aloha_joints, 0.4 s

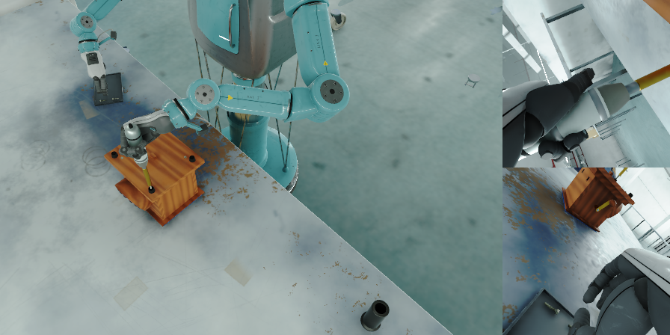R joints 20 42 -30 88 84 -52 -60, 447 -225 39, 8 16 -98, 44 88 18, 3, tips 18 34 107, 18 60 108, 7 44 74. L joints 45 54 -39 108 21 -41 -29, 632 319 326, 81 45 -37, -50 87 -4, 0, tips 66 -95 79, 21 -30 74, 5 -29 61. Torso joints 347. Base. Camera 798 879 1042, -40 -43 -80, -74 67 1
[0.793, 0.938, -0.683, 1.880, 0.365, -0.714, -0.512, 0.00, 0.066, -0.095, 0.079, 0.021, -0.030, 0.074, 0.005, -0.029, 0.061, 0.350, 0.739, -0.521, 1.543, 1.469, -0.909, -1.040, 0.03, 0.018, 0.034, 0.107, 0.018, 0.060, 0.108, 0.007, 0.044, 0.074, 0.347, 0.000, 0.000, 0.000]

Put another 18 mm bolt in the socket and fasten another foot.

[0.787, 0.938, -0.684, 1.875, 0.364, -0.709, -0.511, 0.00, 0.065, -0.096, 0.079, 0.021, -0.030, 0.066, 0.005, -0.035, 0.057, 0.349, 0.740, -0.521, 1.544, 1.470, -0.909, -1.040, 0.03, 0.018, 0.034, 0.107, 0.018, 0.060, 0.108, 0.006, 0.044, 0.074, 0.347, 0.000, 0.000, 0.000]
